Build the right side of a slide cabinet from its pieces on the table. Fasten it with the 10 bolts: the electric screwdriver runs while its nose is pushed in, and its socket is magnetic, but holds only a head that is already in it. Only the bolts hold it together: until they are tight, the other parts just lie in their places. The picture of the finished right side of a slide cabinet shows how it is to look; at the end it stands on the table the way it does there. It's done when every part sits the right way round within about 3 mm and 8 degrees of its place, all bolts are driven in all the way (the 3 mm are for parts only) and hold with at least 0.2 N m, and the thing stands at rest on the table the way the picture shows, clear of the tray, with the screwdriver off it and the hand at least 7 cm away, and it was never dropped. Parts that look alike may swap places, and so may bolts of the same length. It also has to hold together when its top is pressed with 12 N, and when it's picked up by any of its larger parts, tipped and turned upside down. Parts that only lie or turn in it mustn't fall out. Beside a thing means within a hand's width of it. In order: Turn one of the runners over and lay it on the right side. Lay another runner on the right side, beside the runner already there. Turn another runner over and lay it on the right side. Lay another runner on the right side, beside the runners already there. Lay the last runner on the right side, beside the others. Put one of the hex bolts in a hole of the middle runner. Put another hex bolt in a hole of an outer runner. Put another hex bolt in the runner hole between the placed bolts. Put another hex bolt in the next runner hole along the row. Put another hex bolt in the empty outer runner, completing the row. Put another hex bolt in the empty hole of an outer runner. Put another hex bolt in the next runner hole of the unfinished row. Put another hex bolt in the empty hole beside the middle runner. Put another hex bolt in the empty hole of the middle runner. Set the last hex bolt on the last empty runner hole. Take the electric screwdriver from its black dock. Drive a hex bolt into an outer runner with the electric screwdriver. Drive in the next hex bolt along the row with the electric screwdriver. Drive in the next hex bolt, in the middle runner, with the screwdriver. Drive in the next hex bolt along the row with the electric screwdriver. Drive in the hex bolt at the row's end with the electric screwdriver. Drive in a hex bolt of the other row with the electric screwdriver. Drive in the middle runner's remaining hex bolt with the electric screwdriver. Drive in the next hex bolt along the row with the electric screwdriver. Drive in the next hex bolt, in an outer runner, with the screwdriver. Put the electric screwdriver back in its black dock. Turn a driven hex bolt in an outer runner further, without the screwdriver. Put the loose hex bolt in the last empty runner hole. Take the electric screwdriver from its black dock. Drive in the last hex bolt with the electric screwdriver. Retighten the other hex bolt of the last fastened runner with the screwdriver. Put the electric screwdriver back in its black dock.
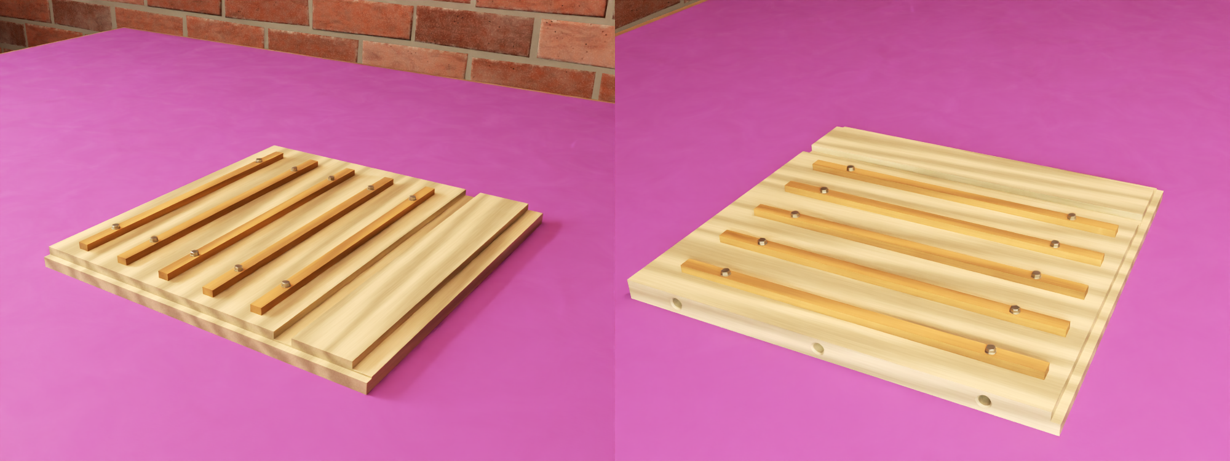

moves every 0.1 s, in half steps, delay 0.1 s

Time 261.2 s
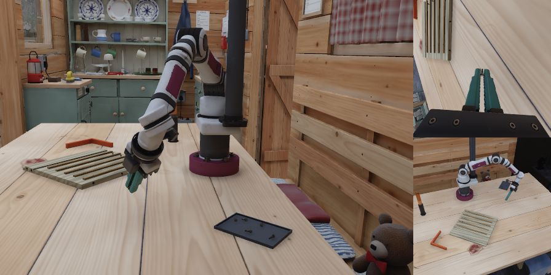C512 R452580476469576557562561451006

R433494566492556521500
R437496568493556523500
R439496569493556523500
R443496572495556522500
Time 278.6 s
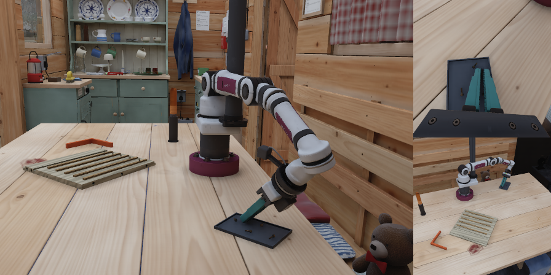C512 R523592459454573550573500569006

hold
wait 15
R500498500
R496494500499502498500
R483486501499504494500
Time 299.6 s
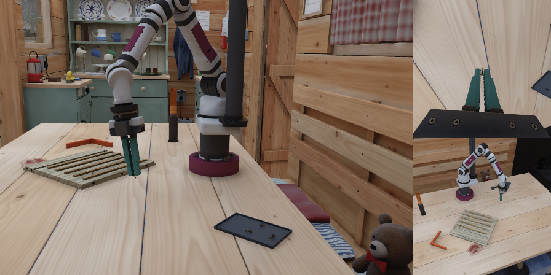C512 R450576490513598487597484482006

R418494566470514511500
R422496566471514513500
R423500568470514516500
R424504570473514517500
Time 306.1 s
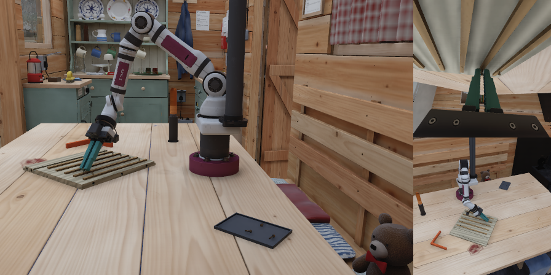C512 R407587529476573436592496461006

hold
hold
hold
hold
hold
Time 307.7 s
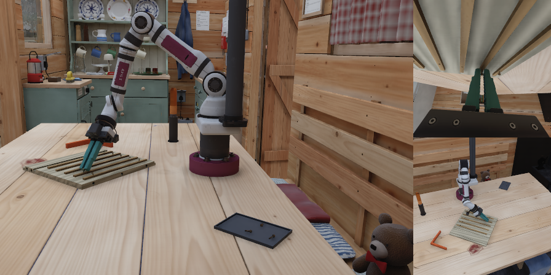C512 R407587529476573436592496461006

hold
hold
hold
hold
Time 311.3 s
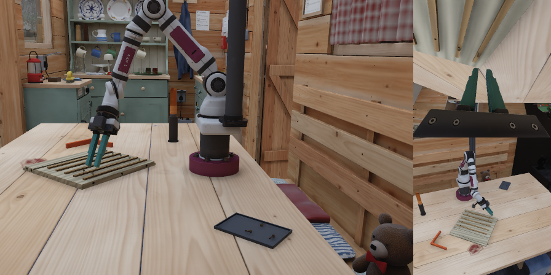C512 R419580515486584448597501476016

R566490424525474497500
R570490426526474499500
R572490427526474499500
R570492426528474498500
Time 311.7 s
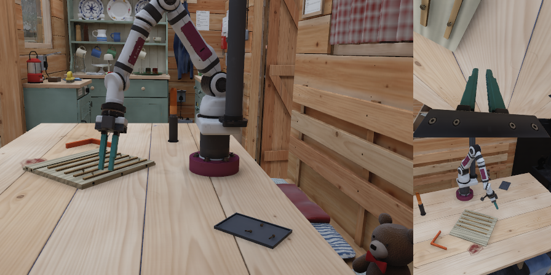C512 R433578500494593464600504494016

R568494427528474498500
R571496428527474501500
R574500431526474504500
R576502435527474505500
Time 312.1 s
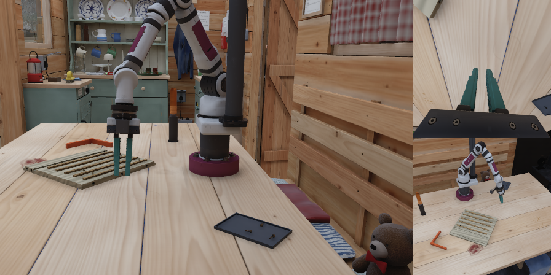C512 R448577486498599483599504513016

R577502437527474505500
R580506439525474506500
R585510439524474509500
R586512439524474509500
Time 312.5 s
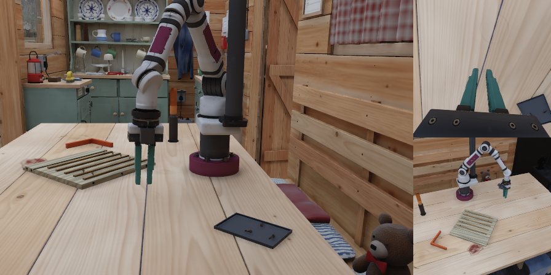C512 R464578473494600502594506532016

R588512438522474510500
R588512442522474510500
R589512449521474512500
R590514452521472512500
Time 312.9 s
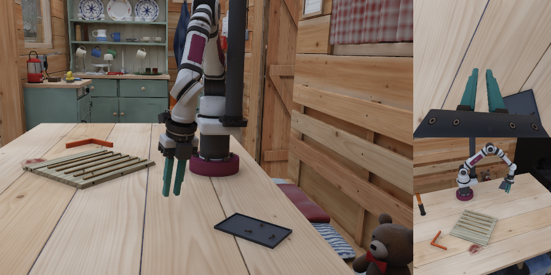C512 R482580461483597517586506550016

R594514455519472513500
R595512457519472513500
R592512460519472513500
R590514466518470511500
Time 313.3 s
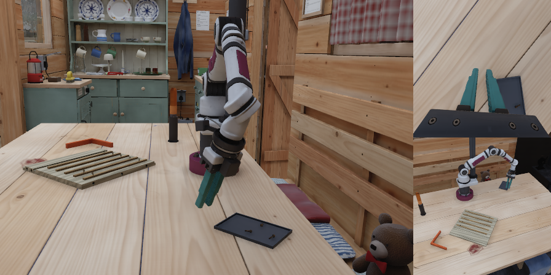C512 R503582450467591527572506569016

R588516471518470511500
R581516474516472510500
R570516479513476509500
R551520488510482507500
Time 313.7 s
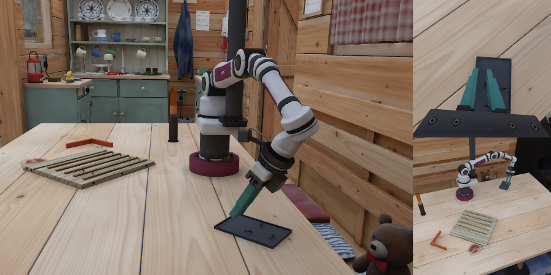C512 R518584445456585529558502581016

R534524493508488503500
R515522495
R505516498
R501510497
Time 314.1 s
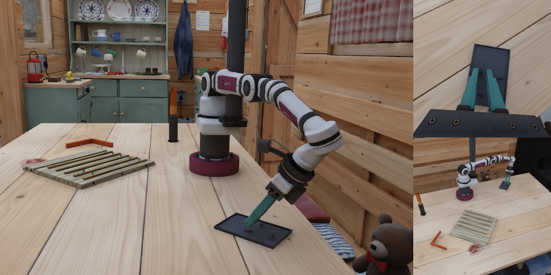C512 R524588444452582530552500585016

hold
R500500500
hold
hold
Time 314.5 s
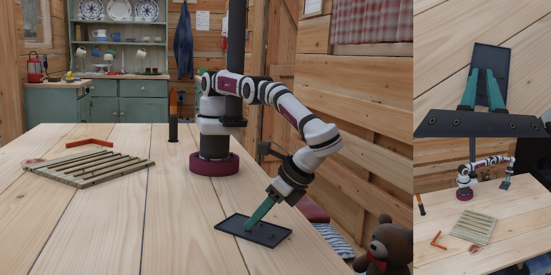C512 R525589444452583530552500585016

R500500500500498500500
hold
hold
hold
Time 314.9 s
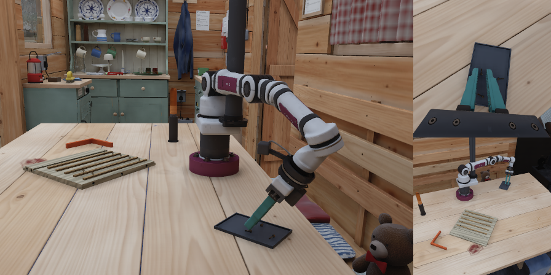C512 R525589444452583529551500586016

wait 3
R500500500500500500497
R500502500
R498504501
R497508499
R497512499
R498514501
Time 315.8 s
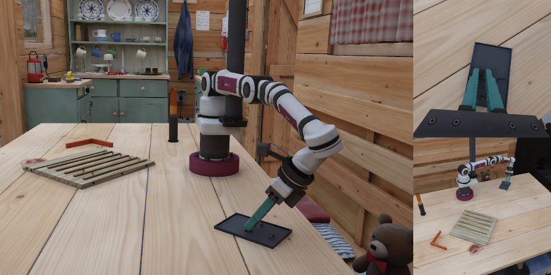C512 R524590444452582529551500586013

R500512500
R500510500
hold
R500504500
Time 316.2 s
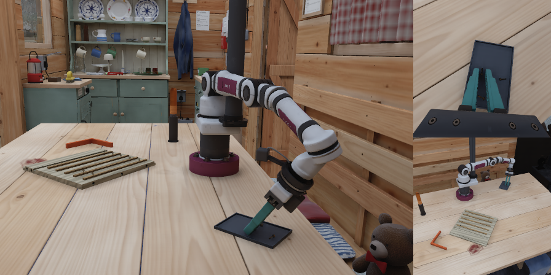C512 R524592444452583529551500586013

R500504500500500500487
hold
hold
hold
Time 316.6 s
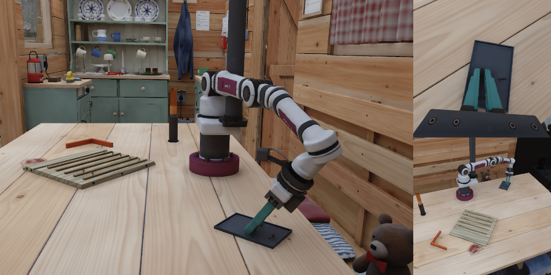C512 R524592444452582529551500586006

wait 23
R499502498
R499498498
R493492499497502499500
R481484502497508497500
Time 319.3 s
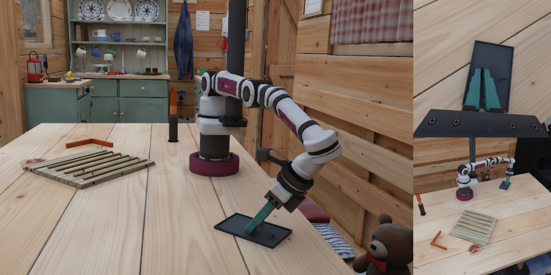C512 R524592444452583529551500586006

R463480506494514496500
R441478511491520495500
R424478521488526492500
R412482529487530491500
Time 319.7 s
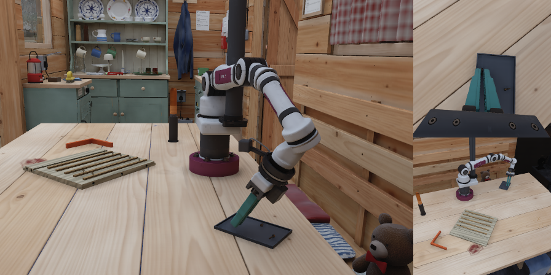C512 R515588445458586530561502579006

R408482535484532490500
R408480540484532490500
R407480542484532490500
R407480547484530490500
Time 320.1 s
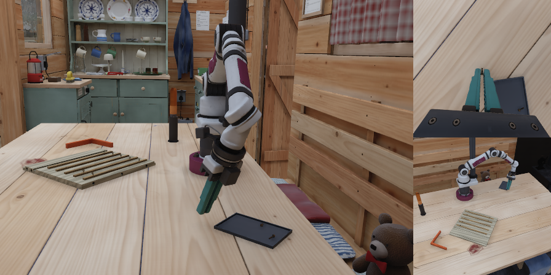C512 R496585453472592527577505563006

R406482549482528489500
R407482551482528489500
R408484553481528491500
R410486554481528491500
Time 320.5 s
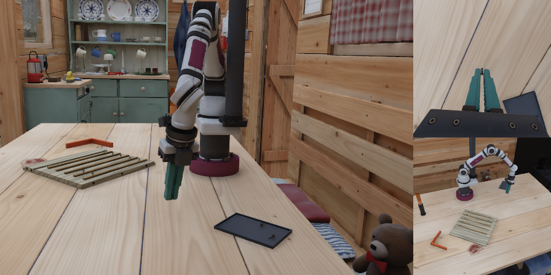C512 R477581463485597518589505545006

R412486558479528492500
R412486562479526492500
R415486565478526495500
R419486568477526497500
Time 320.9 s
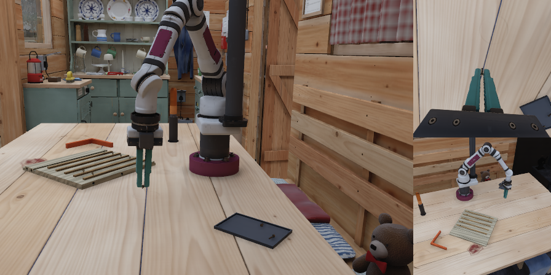C512 R457578477495600502597504523006

R421488567475526498500
R420492570476524500500
R419496572476526500500
R422498575475526503500
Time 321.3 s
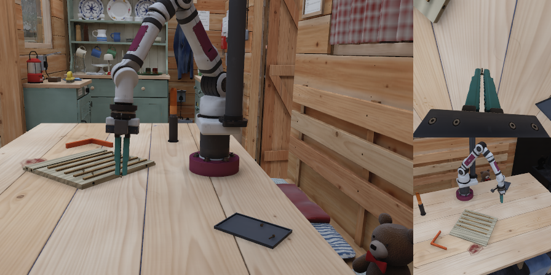C512 R441577491496599483600505504006

R426496573475526503500
R427494575474524505500
R428496573475524507500
R428500573475526507500
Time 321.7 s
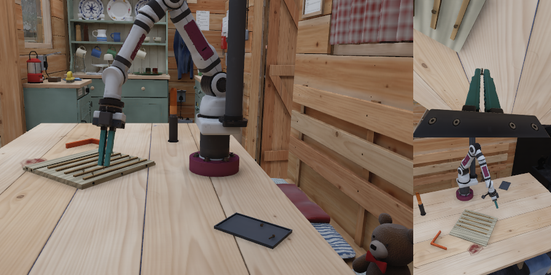C512 R428576505490594468599506487006

R426504573475526507500
R424506574474526510500
R423508572474526510500
R423508572475526507500
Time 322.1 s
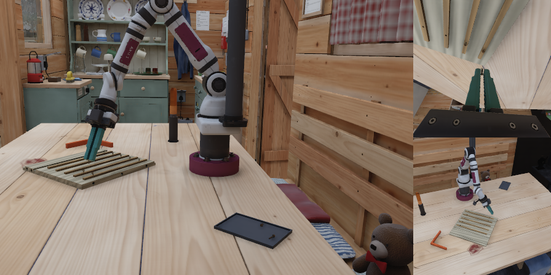C512 R413577520479586453594505467006

R424510574475526507500
R425514572476524509500
R429518565477522508500
R439524554481520506500
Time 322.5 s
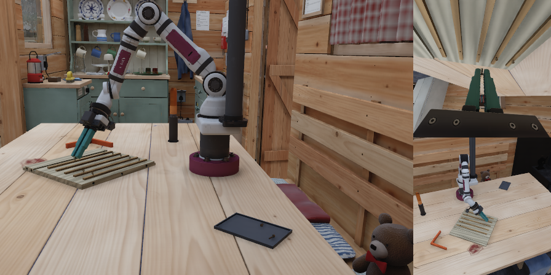C512 R397580536466574442586500449006

R452526539485514505500
R471526522491508504500
R486522508496504502500
R494514501
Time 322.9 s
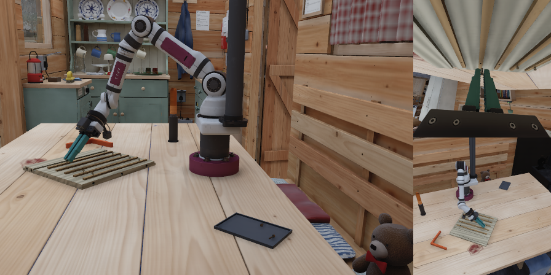C512 R390585542460569439583498444006

R497508499
hold
hold
hold
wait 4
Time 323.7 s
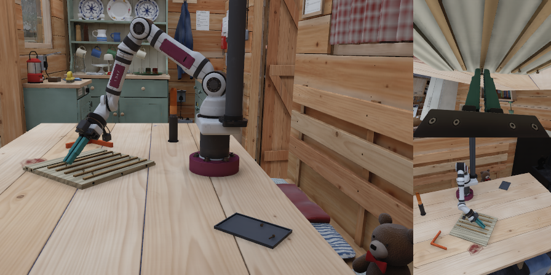C512 R390586541460569439582498443006

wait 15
R498500501
hold
R500502500
R500502500
R500502500
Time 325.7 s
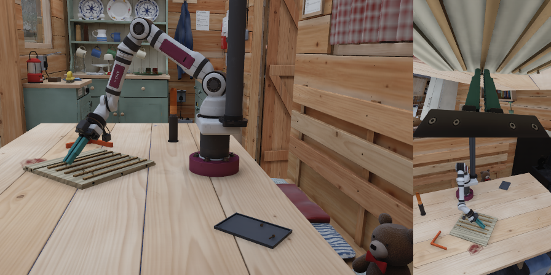C512 R390586542460569439582498443006

R500502500
R500502500
R499502498
R499504498
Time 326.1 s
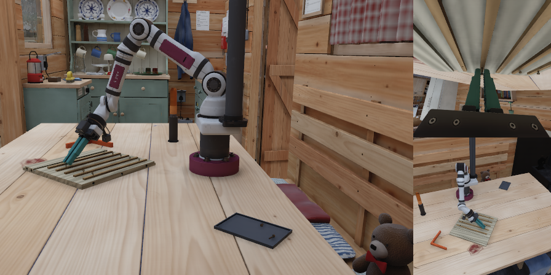C512 R390587542460569439582498443006

hold
R500504500
R500506500
hold
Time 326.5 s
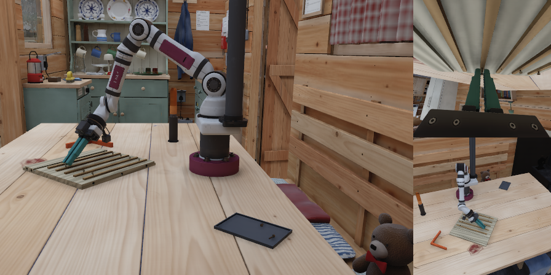C512 R389587541460568439582498443006

hold
hold
hold
hold
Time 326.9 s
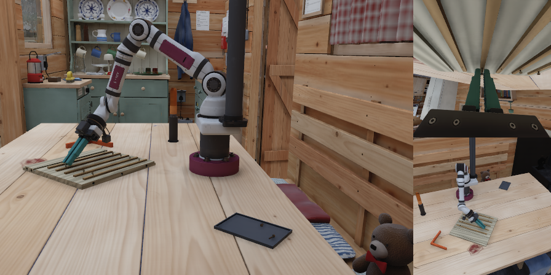C512 R389587541460568439582498443006

hold
hold
hold
hold
hold
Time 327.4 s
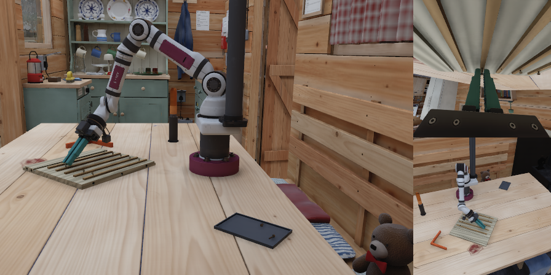C512 R389587541460568439582498443006

hold
hold
hold
hold
